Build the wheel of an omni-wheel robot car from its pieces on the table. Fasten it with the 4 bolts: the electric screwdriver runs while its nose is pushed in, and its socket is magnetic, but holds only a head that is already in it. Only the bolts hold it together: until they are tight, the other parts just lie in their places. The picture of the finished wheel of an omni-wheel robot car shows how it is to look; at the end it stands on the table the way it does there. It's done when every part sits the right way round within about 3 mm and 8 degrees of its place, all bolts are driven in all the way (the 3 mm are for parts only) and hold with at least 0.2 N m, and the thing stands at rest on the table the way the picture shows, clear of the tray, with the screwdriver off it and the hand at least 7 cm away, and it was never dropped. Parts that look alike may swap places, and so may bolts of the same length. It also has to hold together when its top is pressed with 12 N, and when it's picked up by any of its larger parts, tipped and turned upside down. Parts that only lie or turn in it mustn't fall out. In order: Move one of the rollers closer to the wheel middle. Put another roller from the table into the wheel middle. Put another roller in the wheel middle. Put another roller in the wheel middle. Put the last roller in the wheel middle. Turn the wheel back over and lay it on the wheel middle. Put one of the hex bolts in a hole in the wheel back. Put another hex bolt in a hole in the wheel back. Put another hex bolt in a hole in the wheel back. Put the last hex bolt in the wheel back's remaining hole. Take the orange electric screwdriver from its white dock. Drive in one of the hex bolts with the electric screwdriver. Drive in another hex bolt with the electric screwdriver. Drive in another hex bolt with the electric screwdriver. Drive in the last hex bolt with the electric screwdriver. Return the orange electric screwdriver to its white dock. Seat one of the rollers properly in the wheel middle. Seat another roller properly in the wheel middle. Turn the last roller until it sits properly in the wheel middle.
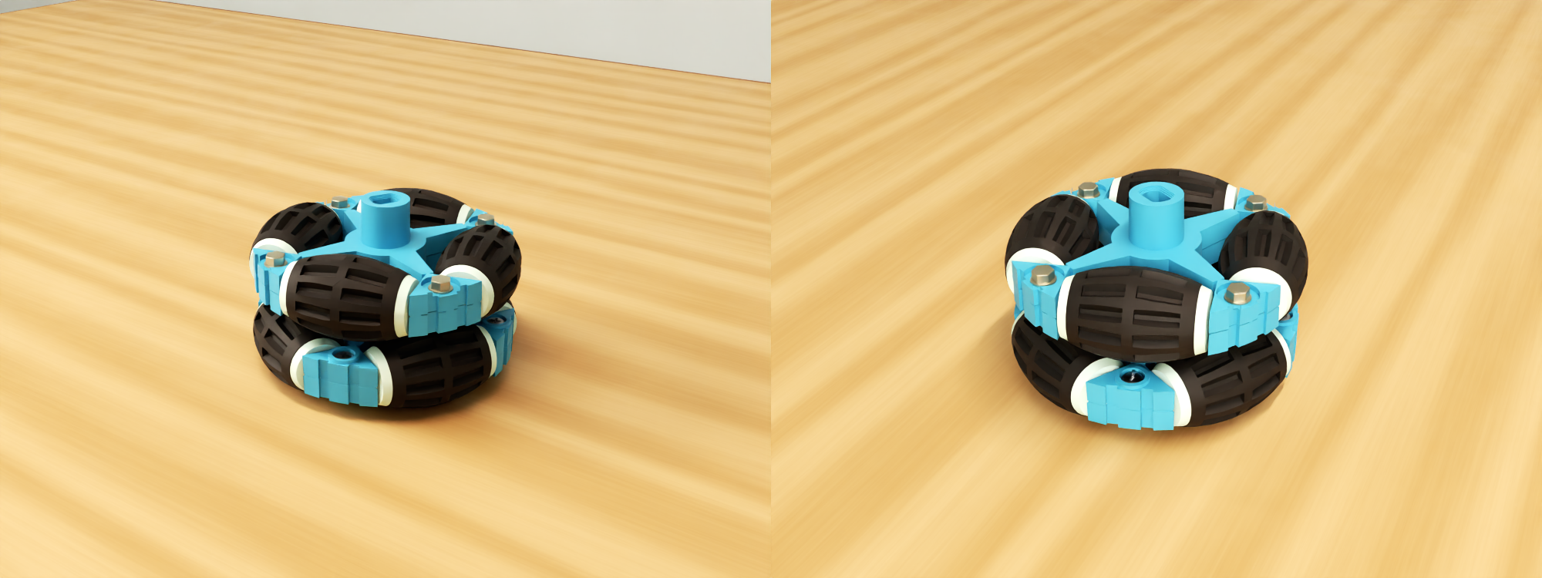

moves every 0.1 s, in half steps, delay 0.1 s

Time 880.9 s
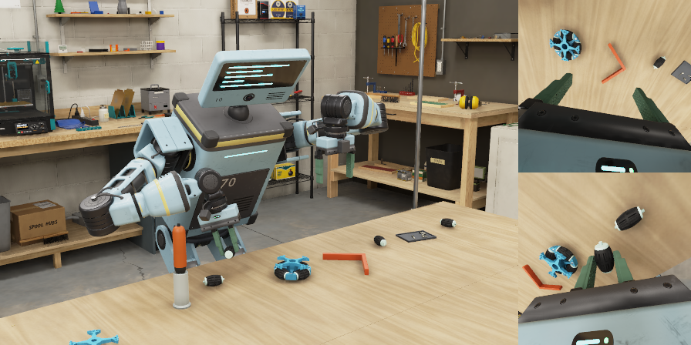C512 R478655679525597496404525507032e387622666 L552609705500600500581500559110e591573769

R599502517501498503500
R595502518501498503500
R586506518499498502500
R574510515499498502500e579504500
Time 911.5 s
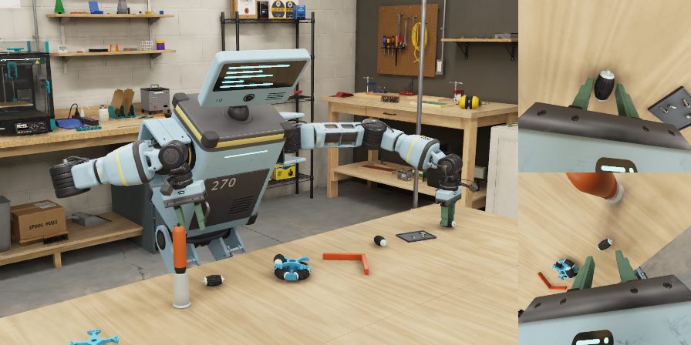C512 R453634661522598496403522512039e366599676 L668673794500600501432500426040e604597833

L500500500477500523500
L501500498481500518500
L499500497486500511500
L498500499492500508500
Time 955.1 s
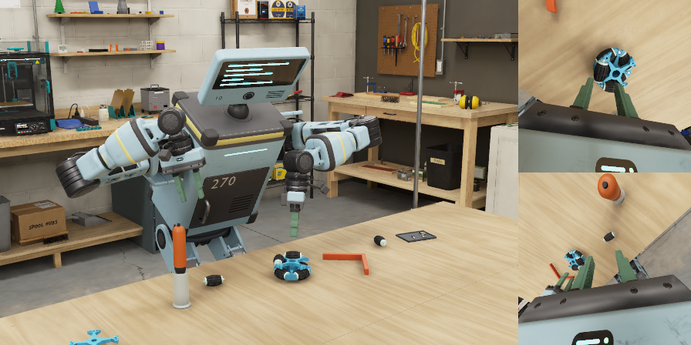C512 R452611661522598496403522512039e373596670 L523649695492597478489478403039e584582756

B500498500
B500495500
B500490500
B500485500
B500481500
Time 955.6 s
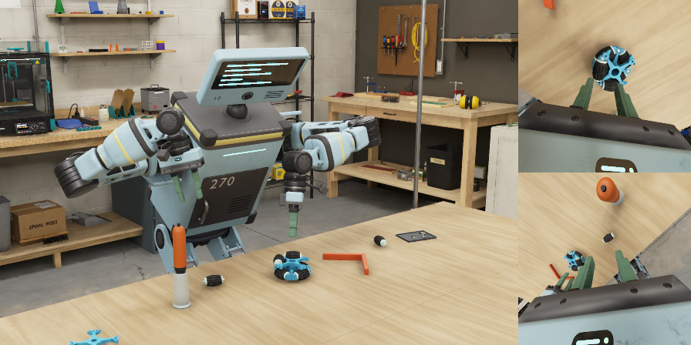C512 R451611660522598496403522512039e371596668 L521649694492597478489478403039e582582754

B500477500
B500474500
B500471500
B500468500
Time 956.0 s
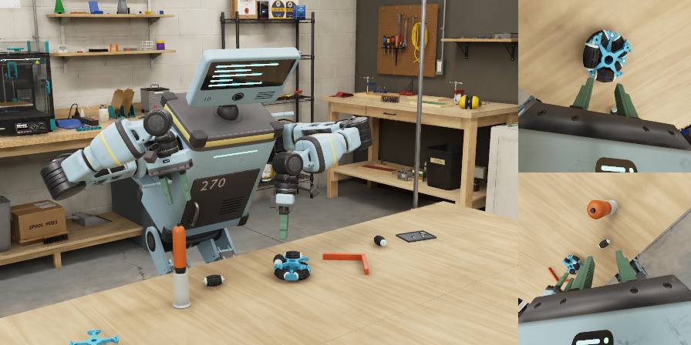C512 R443611654522598496403522512039e363596663 L513649688492597478489478403039e574582749

B500466500
B500465499
B500464499
B500463500
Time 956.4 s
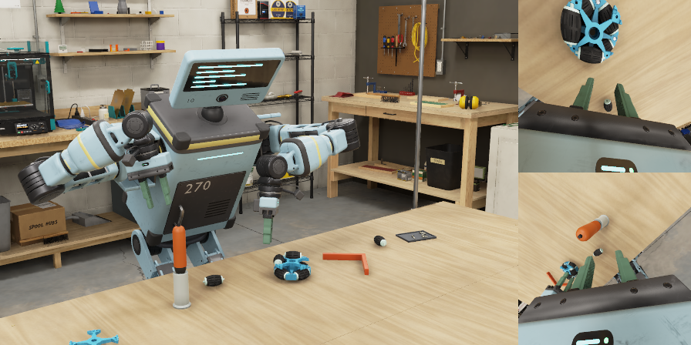C512 R431611645522598496403522512039e351596654 L501649679492597478489478403039e562582740

B500464500
B500465500
B500467500
B500469500
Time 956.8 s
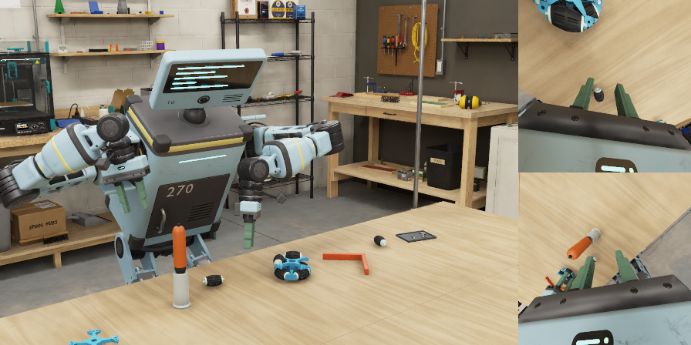C512 R417611636522598496403522512039e338596645 L488649670492597478489478403039e549582730

B500471500
B500474500
B500478500
B500483500
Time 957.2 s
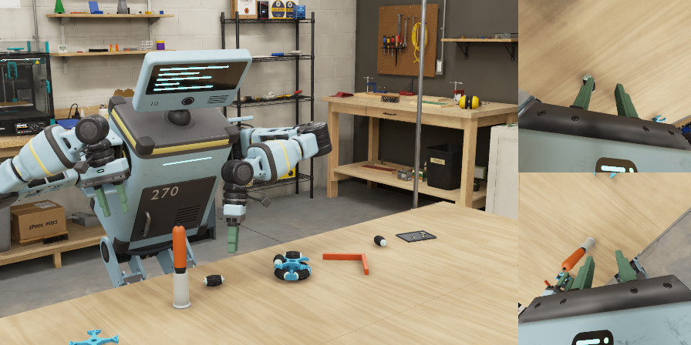C512 R407611628522598496403522512039e328596637 L477649662492597478489478403039e538582723

B500487500
B500491500
hold
hold
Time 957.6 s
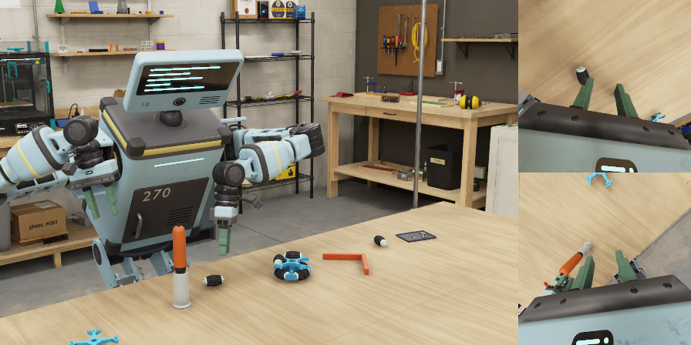C512 R402611625522598496403522512039e323596633 L472649658492597478489478403039e533582719

hold
hold
hold
hold
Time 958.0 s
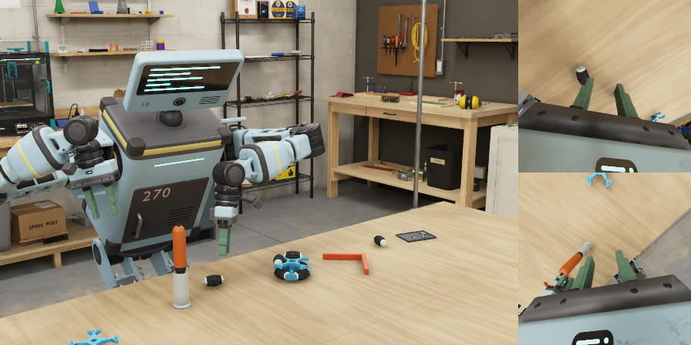C512 R402611625522598496403522512039e323596633 L472649659492597478489478403039e533582719

hold
hold
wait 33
L512502507499498502500
L528502517498496504505
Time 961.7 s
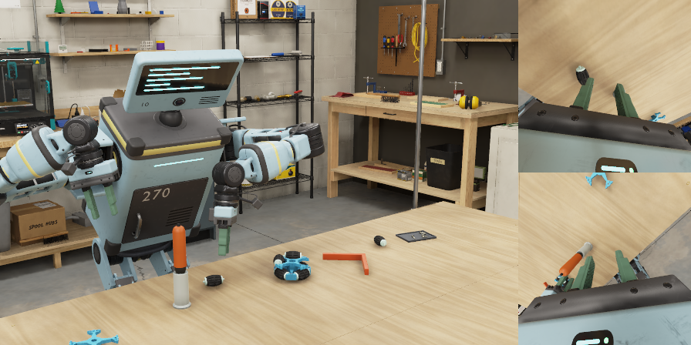C512 R402611625522598496403522512039e323596633 L472649658492597478489478403039e533582719

L543502527498494505500
L553502534497494507500
L563504541495492511500
L571504547494488513500e557512595
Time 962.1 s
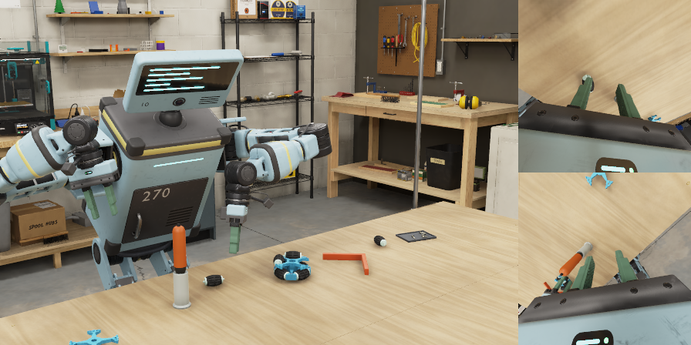C512 R402611625522598496403522512039e322596633 L481650664489597476494475403044e541584728

Re500500500 L577504549495486515500
L579504550495486517500
L580506551495484517500e538522617
L581502549495484517504
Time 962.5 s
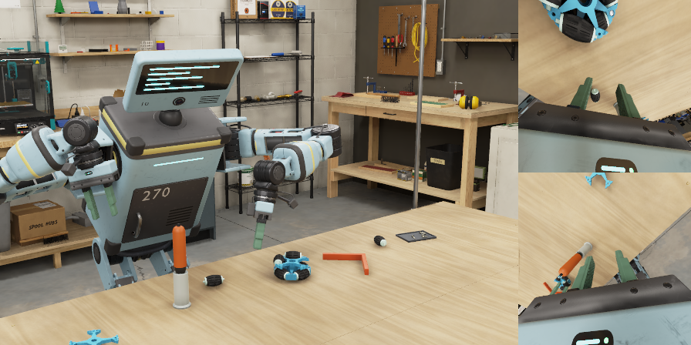C512 R402612625522598496403522512039e322596633 L497651675481594470507471405044e553589752

L579506550496484520500
L579504548495484522500
L579504548495484522500e498514604
L578502547495484522500
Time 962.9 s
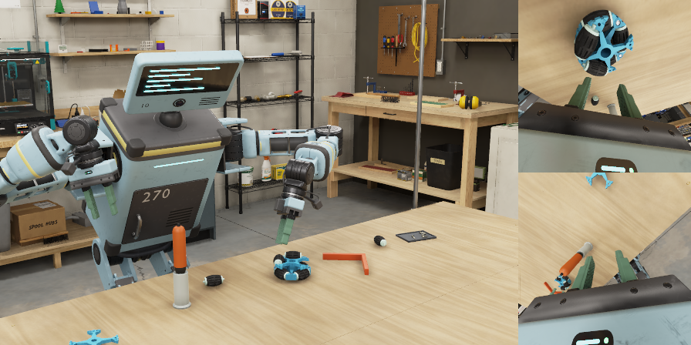C512 R402611625522598496403522512039e323597633 L515652686471588463523469408048e556593777

L579502550497484523500
L578504552498486523500
L579502550498486525500
L577502549498486525505
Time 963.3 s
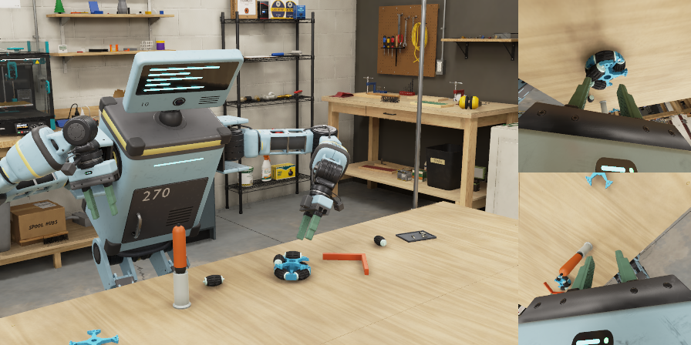C512 R402611625522598496403522512039e322596633 L532652697461581456539472413048e554596797

L577504549498486523500
L579502550498486523500
L579502550500488524500
L580502551501488522500
